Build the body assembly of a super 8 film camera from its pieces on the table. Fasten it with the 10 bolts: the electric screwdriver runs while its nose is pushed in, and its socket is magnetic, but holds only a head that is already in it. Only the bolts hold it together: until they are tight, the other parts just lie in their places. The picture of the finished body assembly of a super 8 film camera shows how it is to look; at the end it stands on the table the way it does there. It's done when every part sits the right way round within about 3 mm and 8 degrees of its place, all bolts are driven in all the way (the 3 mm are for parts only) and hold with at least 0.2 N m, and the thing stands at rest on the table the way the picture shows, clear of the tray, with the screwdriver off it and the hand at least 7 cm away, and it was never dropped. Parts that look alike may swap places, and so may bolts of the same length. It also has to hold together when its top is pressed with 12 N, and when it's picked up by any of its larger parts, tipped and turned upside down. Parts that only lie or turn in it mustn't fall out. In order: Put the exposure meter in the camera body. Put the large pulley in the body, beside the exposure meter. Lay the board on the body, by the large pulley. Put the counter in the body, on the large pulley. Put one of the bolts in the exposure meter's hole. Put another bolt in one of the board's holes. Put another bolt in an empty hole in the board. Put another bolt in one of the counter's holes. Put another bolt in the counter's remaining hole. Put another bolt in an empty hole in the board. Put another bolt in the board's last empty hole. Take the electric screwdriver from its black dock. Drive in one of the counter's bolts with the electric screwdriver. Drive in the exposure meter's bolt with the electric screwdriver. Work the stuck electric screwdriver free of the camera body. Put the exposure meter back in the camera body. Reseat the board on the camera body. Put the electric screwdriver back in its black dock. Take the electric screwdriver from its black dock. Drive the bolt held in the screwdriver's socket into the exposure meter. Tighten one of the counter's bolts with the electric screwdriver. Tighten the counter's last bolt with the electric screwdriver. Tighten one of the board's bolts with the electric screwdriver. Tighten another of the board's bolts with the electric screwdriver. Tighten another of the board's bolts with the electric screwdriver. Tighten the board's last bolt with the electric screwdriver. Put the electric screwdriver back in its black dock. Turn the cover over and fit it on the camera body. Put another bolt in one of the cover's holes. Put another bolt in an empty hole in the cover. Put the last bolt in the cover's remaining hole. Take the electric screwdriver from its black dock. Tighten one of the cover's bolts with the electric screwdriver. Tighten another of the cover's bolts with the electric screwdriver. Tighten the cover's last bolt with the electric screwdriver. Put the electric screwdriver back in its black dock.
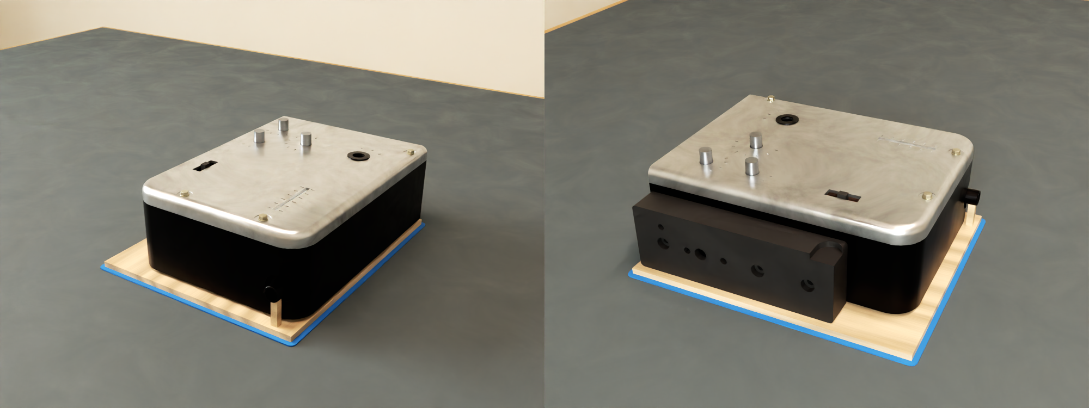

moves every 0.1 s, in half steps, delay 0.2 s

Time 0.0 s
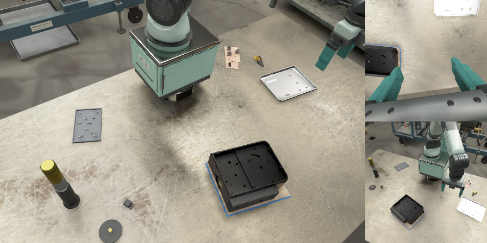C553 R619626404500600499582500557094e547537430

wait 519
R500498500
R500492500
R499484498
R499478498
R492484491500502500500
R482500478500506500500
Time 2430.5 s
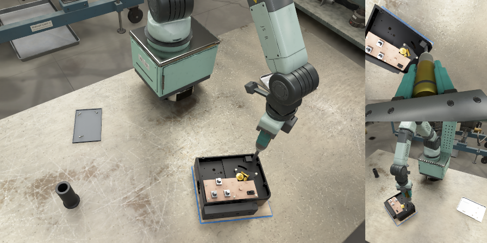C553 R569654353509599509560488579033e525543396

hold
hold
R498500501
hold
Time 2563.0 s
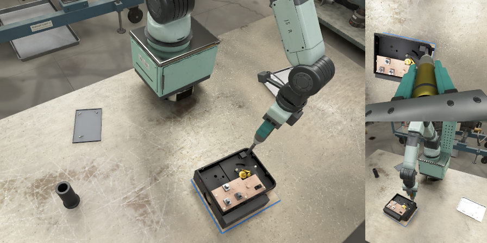C553 R570655361489599507564501577034e536543402

hold
hold
hold
R500500500
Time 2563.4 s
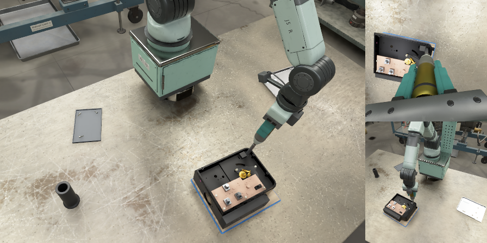C553 R570655361489599507564502577033e536543402

hold
hold
hold
R503500501
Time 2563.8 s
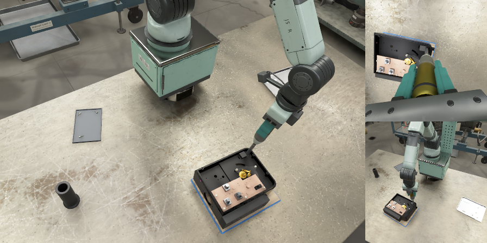C553 R570655361490599507564502577033e535543402

hold
R506500501500500500500
R509500499499500503500
R511500498499500503500
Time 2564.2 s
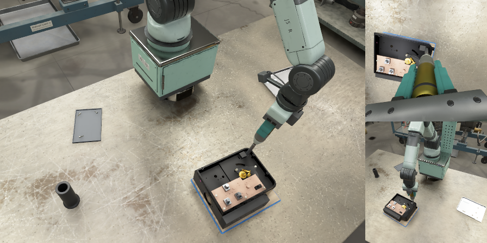C553 R570655361489599506564502577033e536543402

R510500501498500501500
R508498502496500500500
R506498506493500497500
R503498508491500496500
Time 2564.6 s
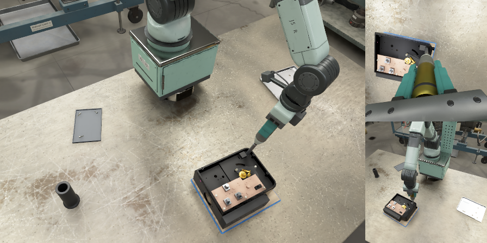C553 R572655361486599506564505577033e538544403

R503498505491498494500
R503498505492498495500
R503498501
R506498501
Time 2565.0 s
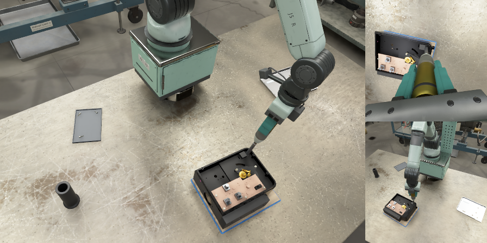C553 R571655362488599502564506577033e537542406

R508498495500500500500
R513498494502500503500
R511498495501500502500
R510498496501500502500
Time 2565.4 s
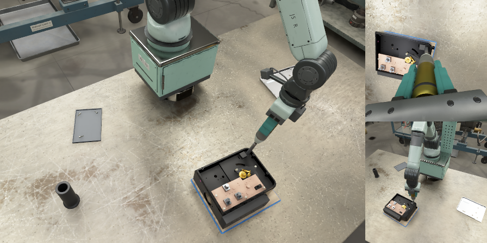C553 R572655362487599502564507576033e538542405

hold
R504500500498498497500
R504496502495498496500
R499496503494500494500
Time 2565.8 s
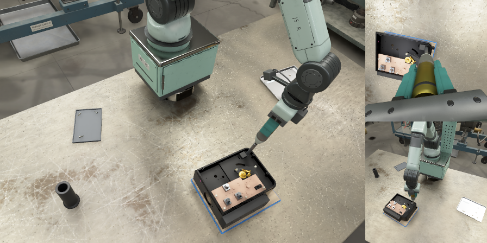C553 R572655361485599503564507576033e539544404

R498496504494500494500
R499496503496500493500
hold
R506498499
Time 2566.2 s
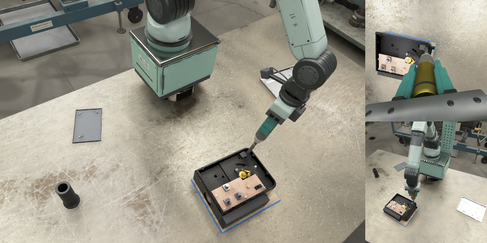C553 R571655362488599501564507576033e537542406

R508498495500498500500
hold
R504500500499500498500
hold
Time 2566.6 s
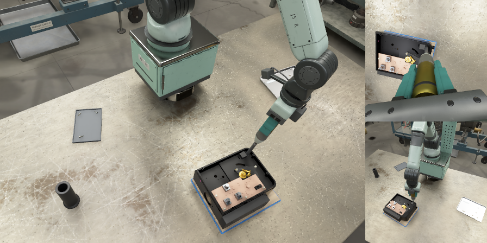C553 R572655362487599502564507577033e538542405

R504496500
hold
R504498500
hold
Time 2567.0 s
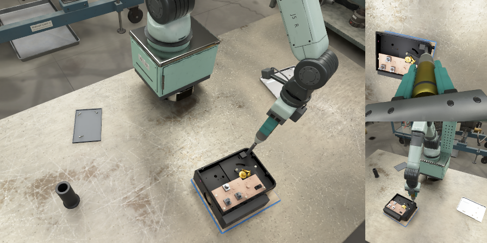C553 R572654362486599502564507576033e538543405

hold
hold
R504500500
R504498500
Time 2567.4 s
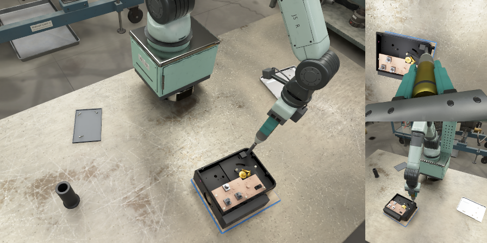C553 R572654362486599502564508576033e538543405

R504500500
R504498500
hold
hold
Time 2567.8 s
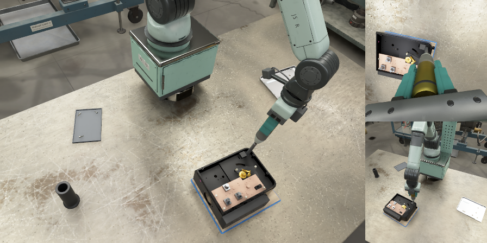C553 R572654362486599502564507576033e538543405

hold
hold
hold
hold
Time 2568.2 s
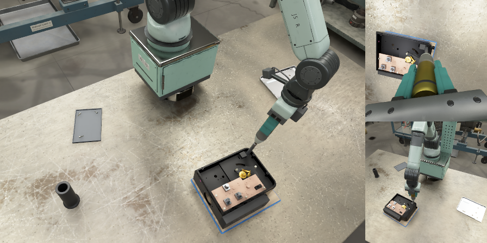C553 R572654362486599502564508576033e538543405

R503502498
R501500497
hold
hold
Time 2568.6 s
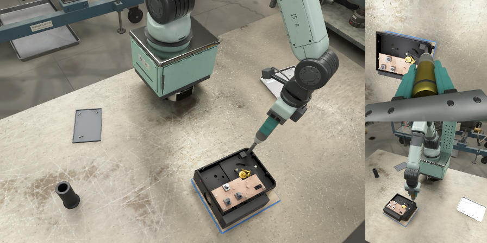C553 R572654362486599502564508576033e538542405

R504500500499500498500
R507500500498500501500
R508500502498498501500
R507502503497500499500
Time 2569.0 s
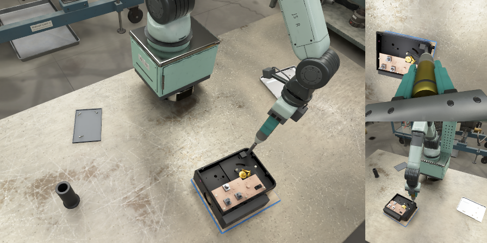C553 R573654362486599501564508577033e538542406

R505498504496500498500
R499498506494498494500
R497498507493498493500
R495498508493500493500
